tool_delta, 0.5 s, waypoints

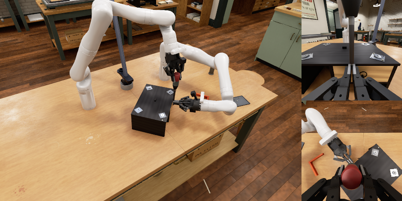R 158 612 895, 23 92 -33, -84 2 -55, 36. L 182 799 888, -95 13 28, 28 0 96, 3. Camera 932, 1 66 75, 100 -2 0

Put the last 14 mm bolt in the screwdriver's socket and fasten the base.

R499499506499500500490 L499500501500513500501
